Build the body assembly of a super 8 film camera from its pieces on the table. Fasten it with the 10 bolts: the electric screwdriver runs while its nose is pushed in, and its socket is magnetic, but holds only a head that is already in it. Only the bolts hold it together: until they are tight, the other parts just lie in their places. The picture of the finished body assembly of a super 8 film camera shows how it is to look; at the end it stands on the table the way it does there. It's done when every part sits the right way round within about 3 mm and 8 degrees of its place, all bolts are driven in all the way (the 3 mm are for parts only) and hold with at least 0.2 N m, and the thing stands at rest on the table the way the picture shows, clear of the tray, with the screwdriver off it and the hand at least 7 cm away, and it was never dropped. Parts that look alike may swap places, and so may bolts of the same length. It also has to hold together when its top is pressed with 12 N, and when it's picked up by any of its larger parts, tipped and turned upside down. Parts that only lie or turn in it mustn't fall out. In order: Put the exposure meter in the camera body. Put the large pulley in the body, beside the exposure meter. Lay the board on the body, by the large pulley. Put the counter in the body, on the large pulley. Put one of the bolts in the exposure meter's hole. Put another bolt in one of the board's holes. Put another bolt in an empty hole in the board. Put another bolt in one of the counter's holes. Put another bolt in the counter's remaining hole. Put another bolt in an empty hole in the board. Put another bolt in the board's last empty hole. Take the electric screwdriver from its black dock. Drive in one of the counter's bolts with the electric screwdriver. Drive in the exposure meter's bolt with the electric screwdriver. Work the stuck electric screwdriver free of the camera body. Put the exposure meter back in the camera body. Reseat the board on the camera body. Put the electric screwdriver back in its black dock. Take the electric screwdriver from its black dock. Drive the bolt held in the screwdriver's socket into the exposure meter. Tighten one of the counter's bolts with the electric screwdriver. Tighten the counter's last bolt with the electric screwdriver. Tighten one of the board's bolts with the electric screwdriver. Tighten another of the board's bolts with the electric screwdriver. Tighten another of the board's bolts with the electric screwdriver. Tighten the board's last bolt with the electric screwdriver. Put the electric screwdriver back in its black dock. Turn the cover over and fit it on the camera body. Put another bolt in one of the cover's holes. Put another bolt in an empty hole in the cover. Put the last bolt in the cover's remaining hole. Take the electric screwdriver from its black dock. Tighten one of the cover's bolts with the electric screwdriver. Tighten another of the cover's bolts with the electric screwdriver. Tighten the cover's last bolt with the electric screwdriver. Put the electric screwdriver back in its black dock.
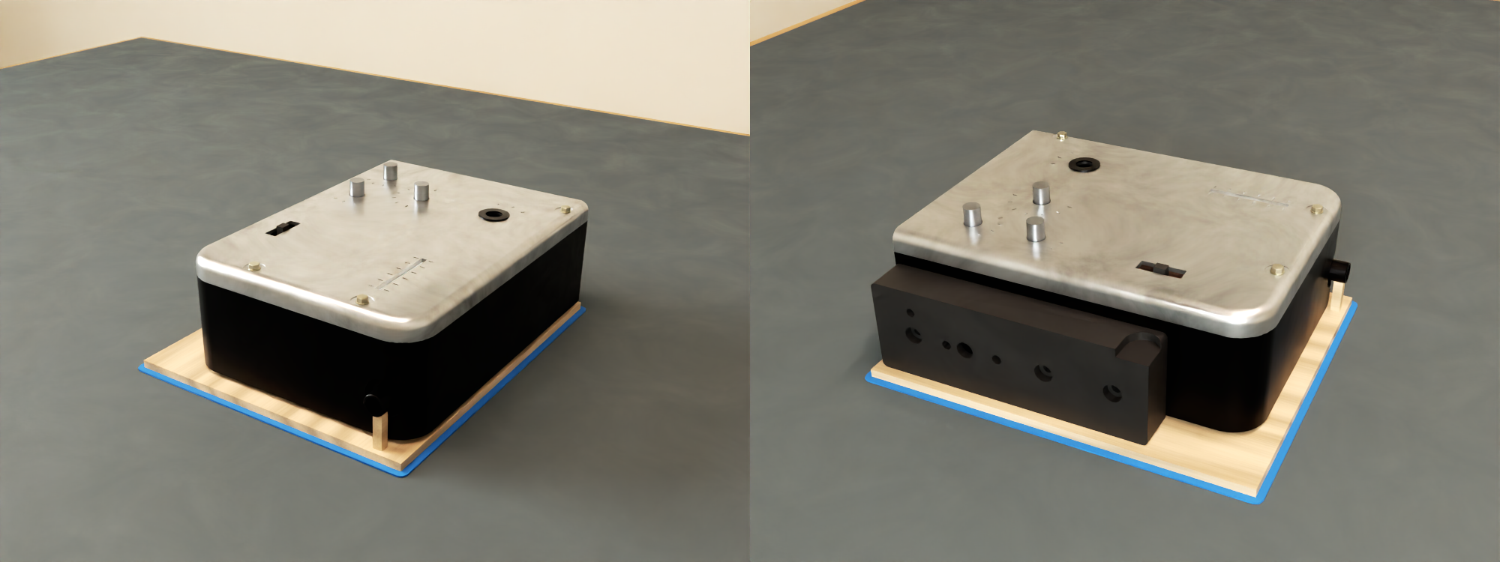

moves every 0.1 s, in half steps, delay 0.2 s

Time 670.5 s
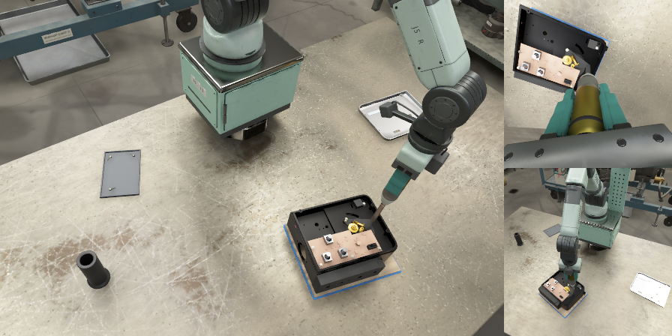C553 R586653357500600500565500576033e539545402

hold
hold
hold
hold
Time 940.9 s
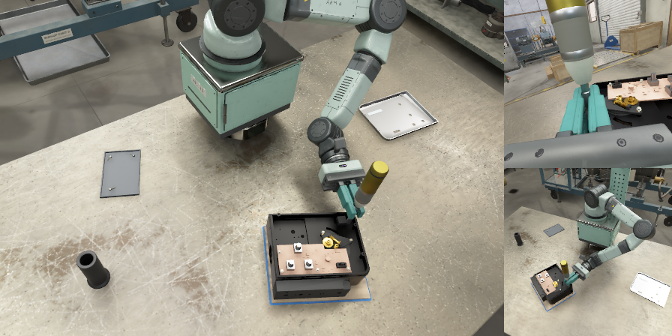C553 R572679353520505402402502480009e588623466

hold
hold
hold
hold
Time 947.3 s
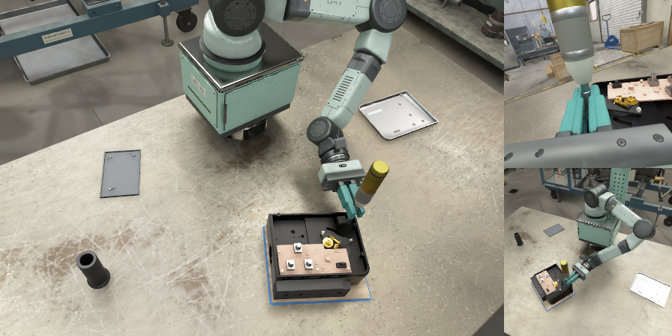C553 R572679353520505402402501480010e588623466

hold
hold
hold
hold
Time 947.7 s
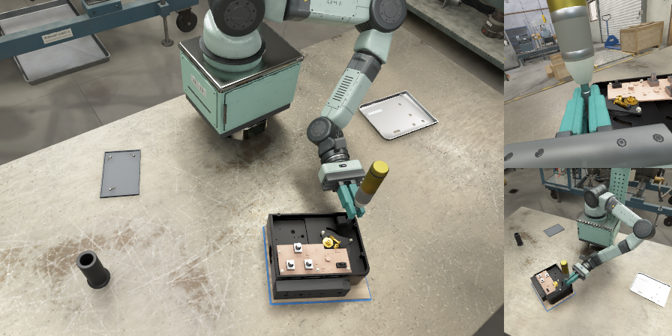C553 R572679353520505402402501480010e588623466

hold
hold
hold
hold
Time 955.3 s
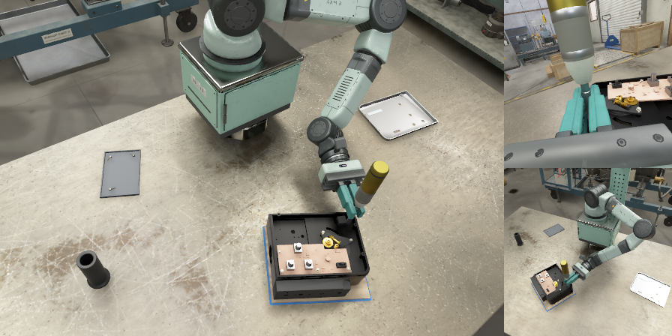C553 R572679353520505402402500480010e588623466

hold
hold
hold
hold
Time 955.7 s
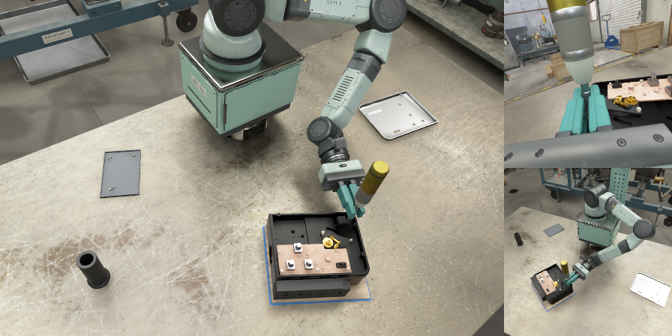C553 R572679353520505402402500480010e588623466

hold
hold
hold
hold
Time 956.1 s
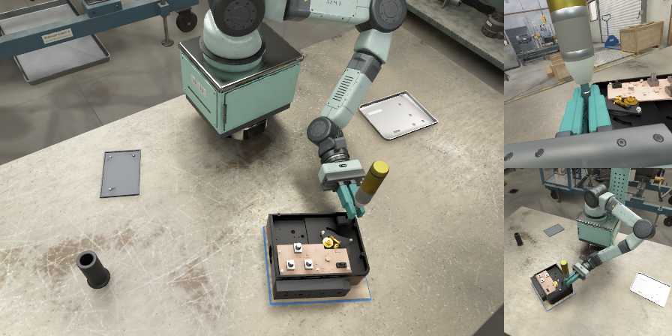C553 R572679353520505402402500480010e588623466

hold
hold
hold
hold
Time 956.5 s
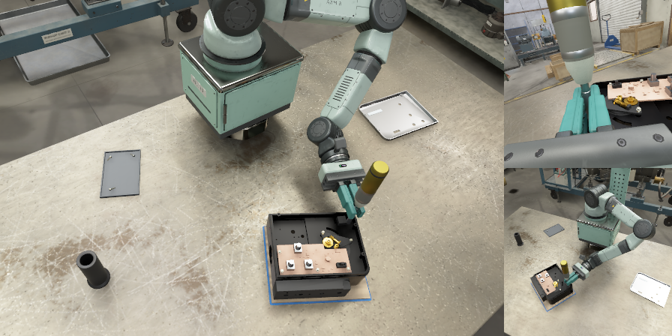C553 R572679353520505402402500480010e588623466

hold
hold
hold
hold
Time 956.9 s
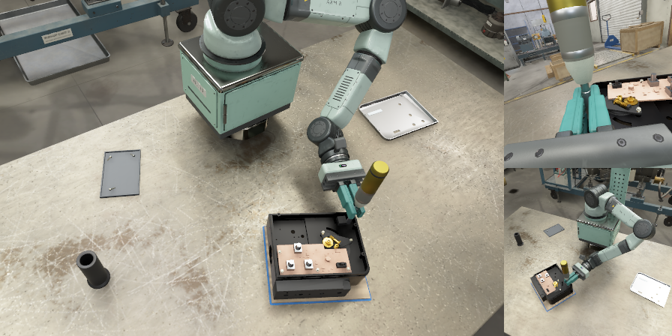C553 R572679353520505402402500480010e588623466

hold
hold
hold
hold
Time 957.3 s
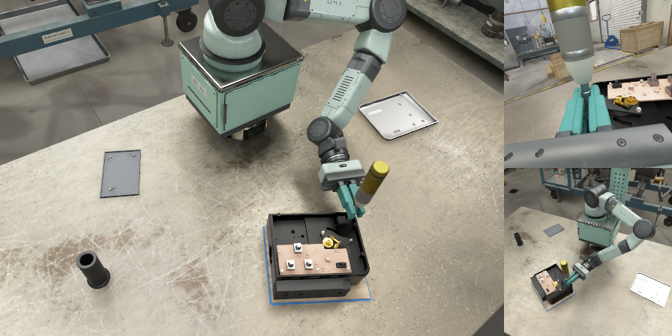C553 R572679353520505402402501480010e588623466

hold
hold
hold
hold
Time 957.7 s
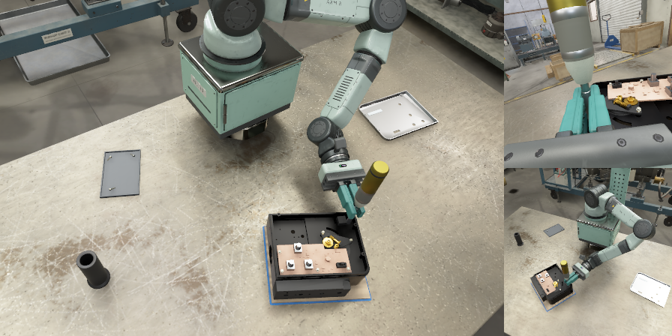C553 R572679353520505402402501480010e588623466

R500500500499500503500
R500500500500500500500
R499500498502500499500
R497500499502500496500
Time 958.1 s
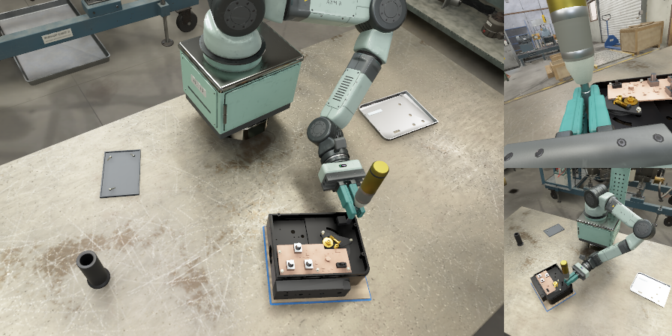C553 R572679353520505402402501480010e588623466

hold
hold
hold
hold
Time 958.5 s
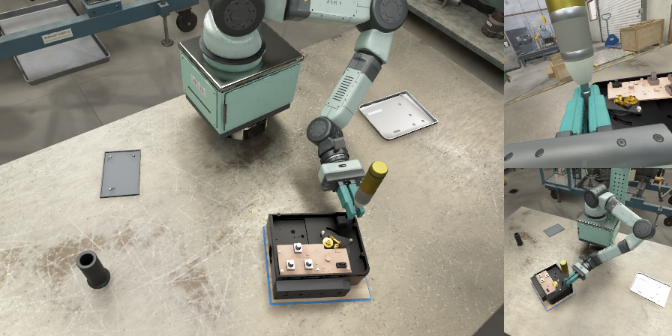C553 R572679353520505402402503480010e589623465

hold
hold
hold
hold
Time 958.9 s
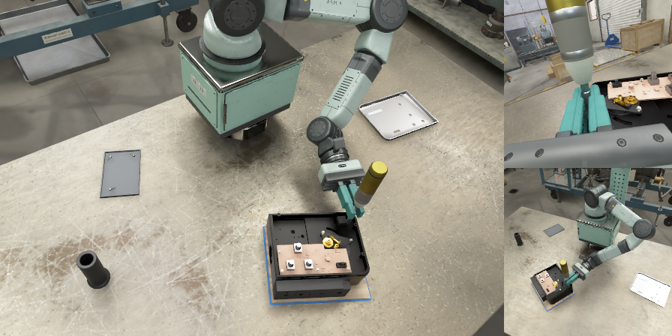C553 R572679353520505402402503480010e589623465

hold
hold
hold
hold
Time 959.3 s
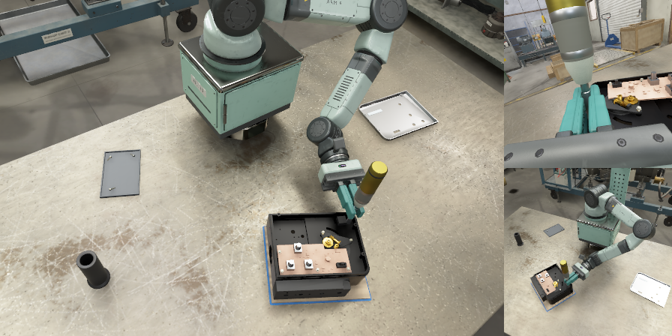C553 R572679353520505402402503480010e589623465

hold
R499500498
hold
hold
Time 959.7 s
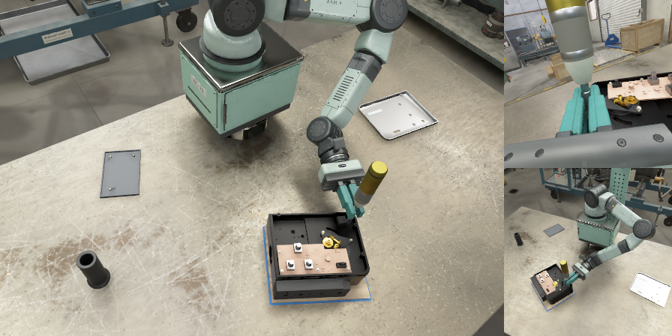C553 R572679353520505402402503480010e589623465

hold
hold
hold
hold
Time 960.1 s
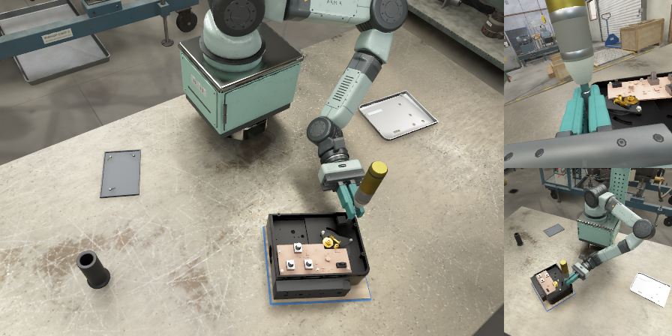C553 R572679353520505402402503480010e589622465

R499500498500500500500
R500500500498500501500
R500500500497500502500
hold
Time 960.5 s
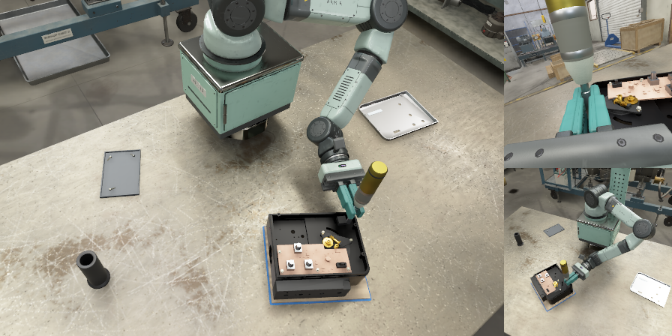C553 R572679353520506402402503480010e589622465

R500500500497498502500
hold
hold
hold
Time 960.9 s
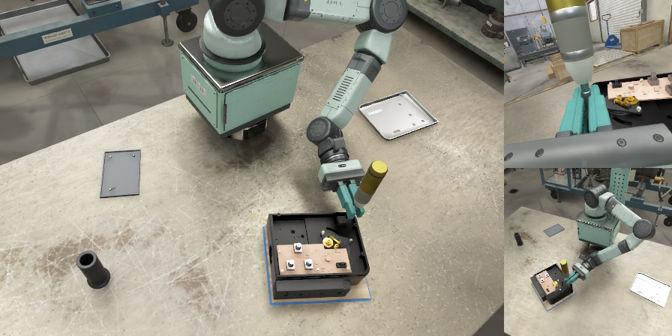C553 R572679353521505402402502479010e589623465

hold
hold
hold
hold
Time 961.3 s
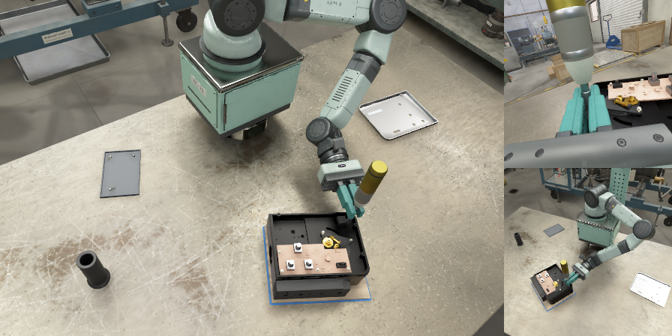C553 R572679353521504402402502479010e588623465

hold
hold
hold
hold
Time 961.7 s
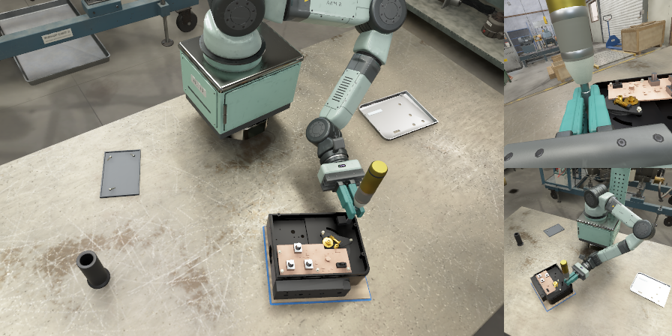C553 R572679353521504402402502479010e588624465

hold
hold
hold
hold
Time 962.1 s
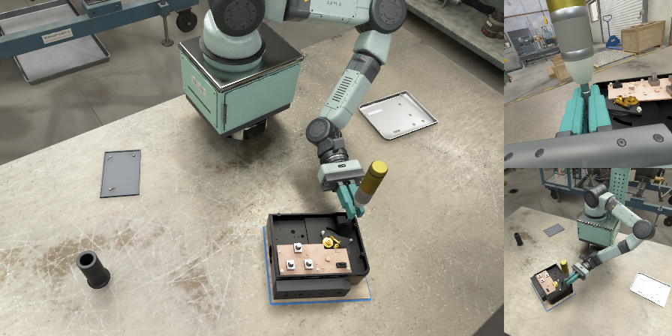C553 R572679353521504402402502479010e588624465

hold
hold
hold
hold
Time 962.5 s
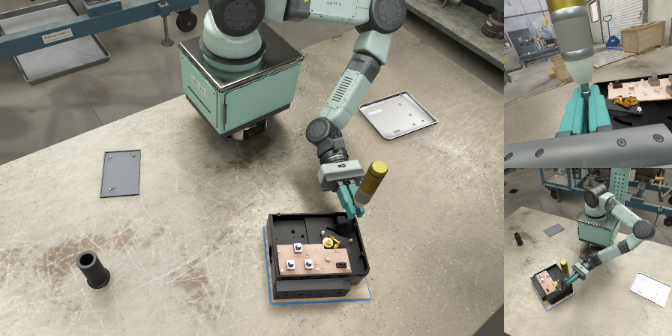C553 R572679353521504402402502479010e588624465

hold
hold
R500500500500500500500
R500500500502500499500
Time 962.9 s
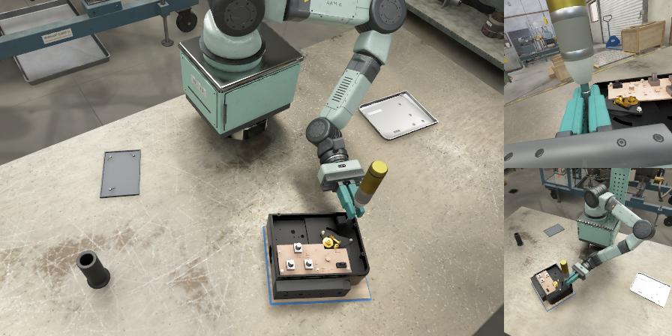C553 R572679353521504402402502479010e588624465

R500498500502500499500
hold
hold
hold
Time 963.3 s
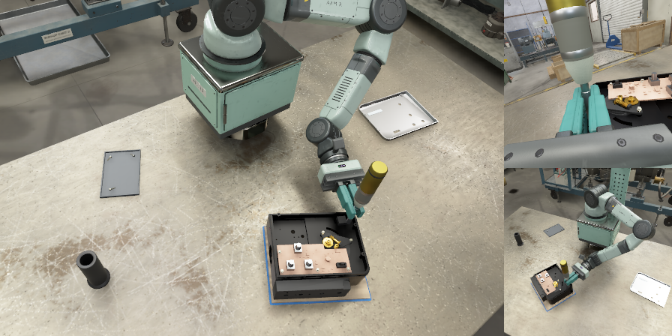C553 R572679353521504402402503479010e589623465

hold
hold
hold
hold
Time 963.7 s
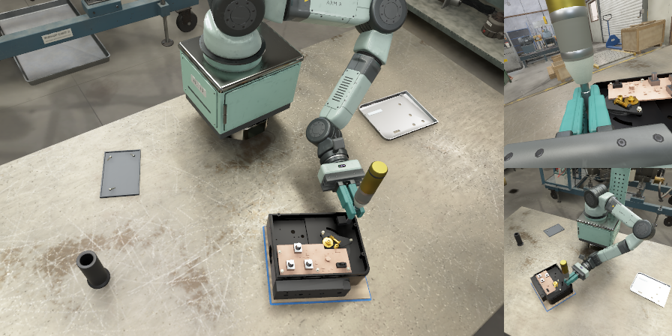C553 R572679353521505402402503479010e589623465

hold
hold
hold
hold
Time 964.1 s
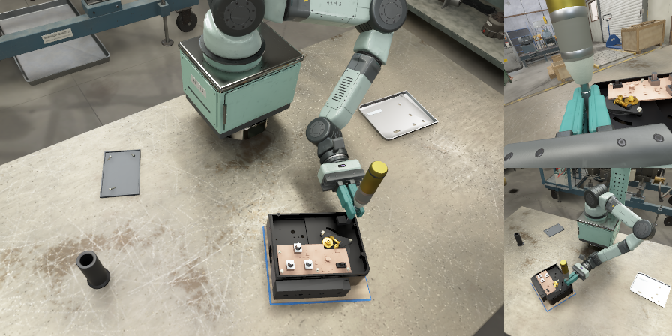C553 R572679353521505402402503479010e589623465

hold
hold
hold
hold
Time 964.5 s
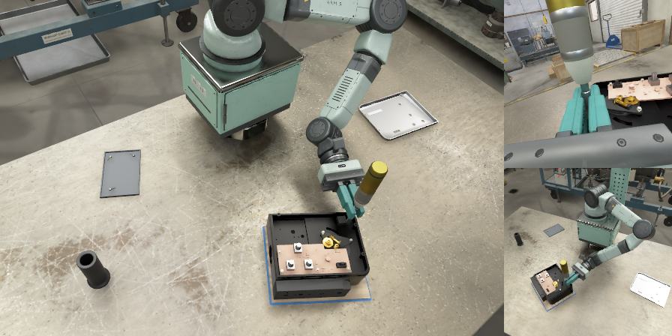C553 R572679353521505402402503479010e589623465

hold
hold
hold
hold
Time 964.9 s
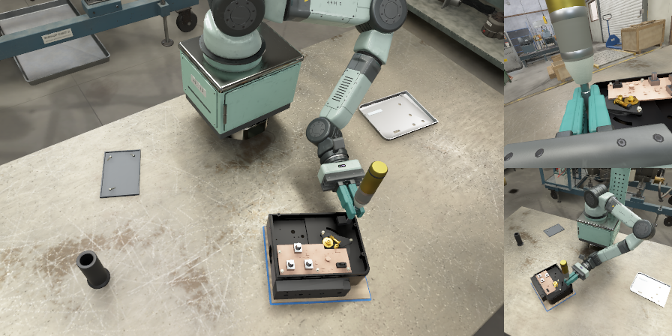C553 R572679353521505402402503479010e589623465

hold
hold
hold
hold
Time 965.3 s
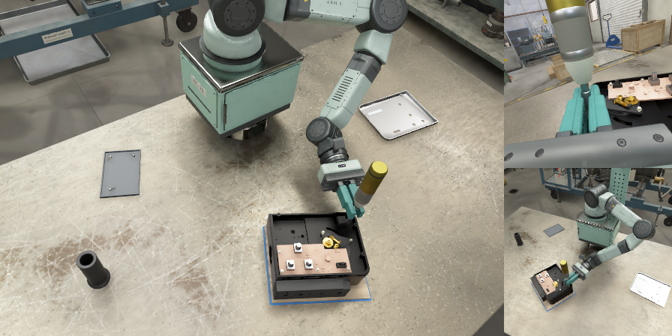C553 R572679353521505402402503479010e589623465

hold
hold
hold
hold
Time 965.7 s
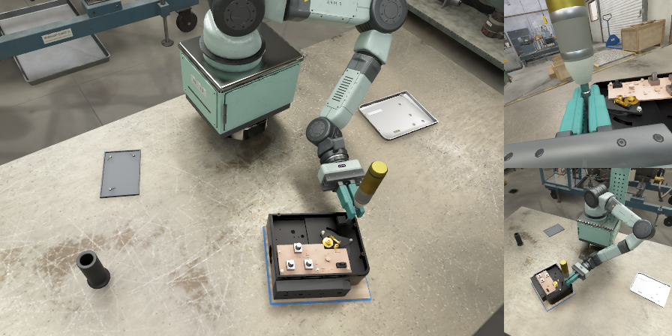C553 R572679353521505402402503479010e589623465

hold
hold
hold
hold
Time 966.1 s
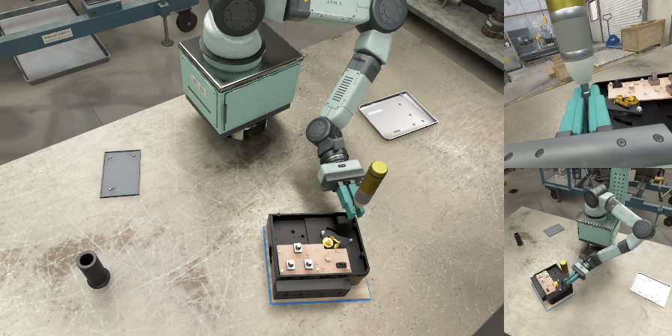C553 R572679353521505402402503479010e589623465

hold
hold
hold
hold
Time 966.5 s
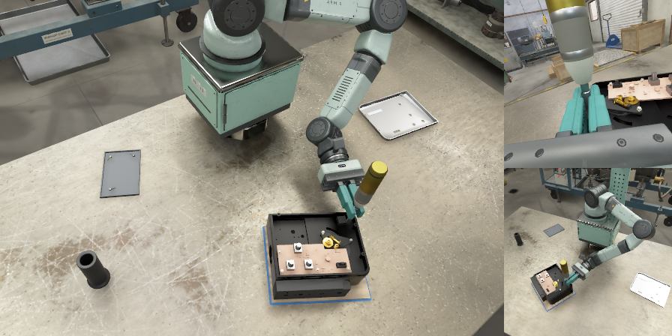C553 R572679353521505402402503479010e589623465

hold
hold
hold
hold
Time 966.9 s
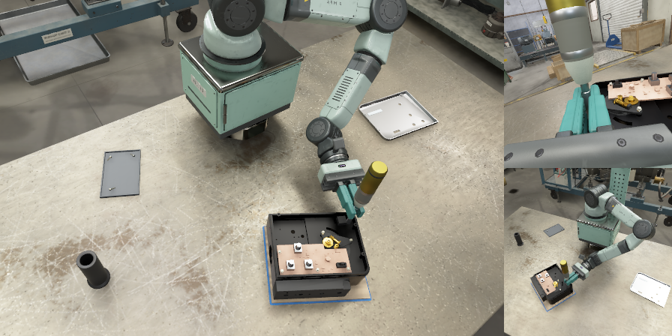C553 R572679353521505402402503479010e589623465

hold
hold
hold
hold
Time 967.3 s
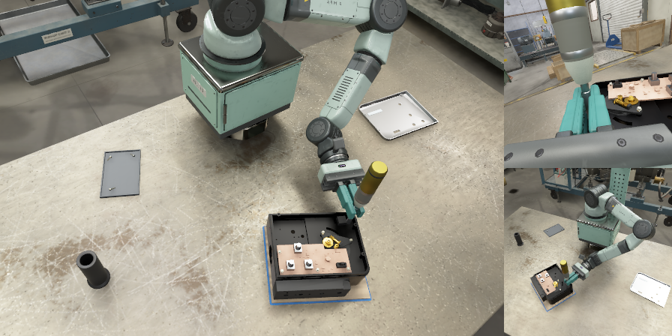C553 R572679353521505402402503479010e589623465

hold
hold
hold
hold
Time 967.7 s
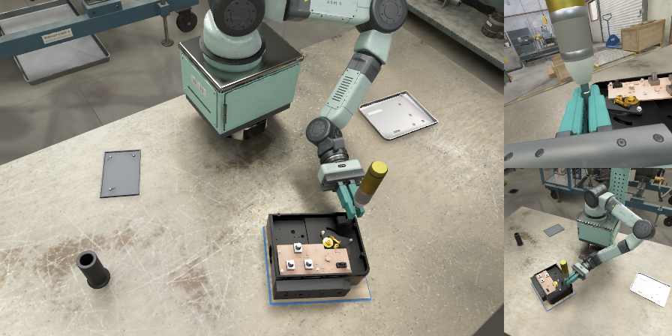C553 R572679353521505402402503479010e589623465

hold
hold
hold
hold
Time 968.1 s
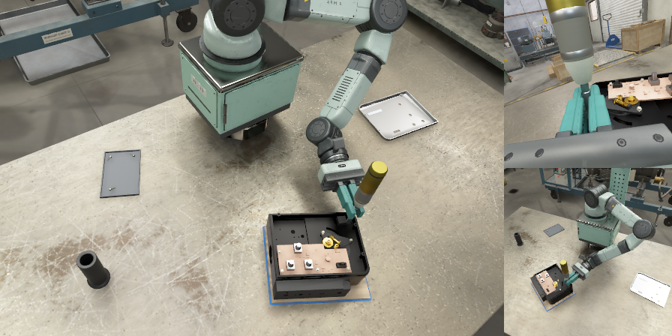C553 R572679353521505402402503479010e589623465

hold
R500496500
hold
hold
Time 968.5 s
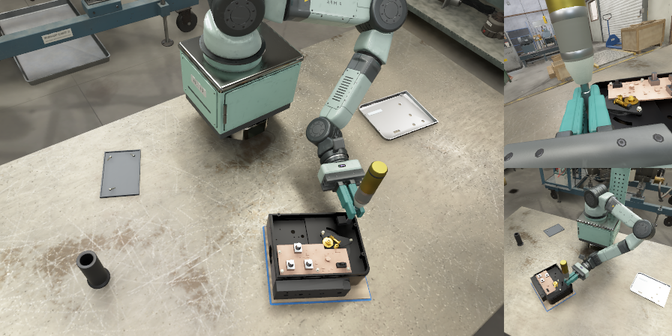C553 R572679353521505402402503479010e589623465

hold
hold
hold
hold
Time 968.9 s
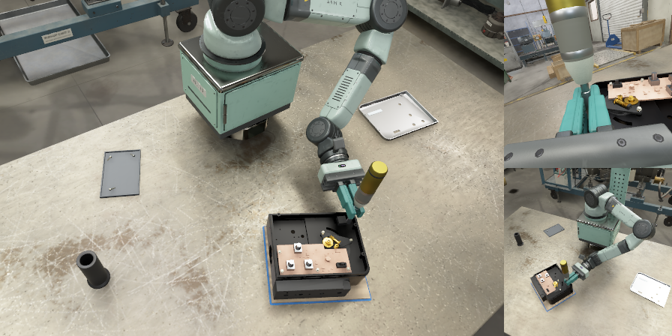C553 R572679353521505402402503479010e589623465

hold
hold
hold
hold
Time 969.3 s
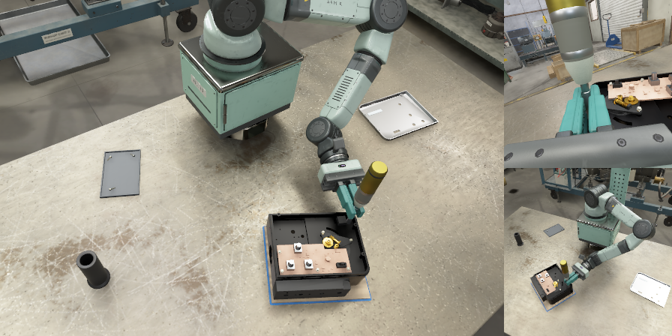C553 R572679353521505402402503479010e589623465

hold
hold
hold
hold
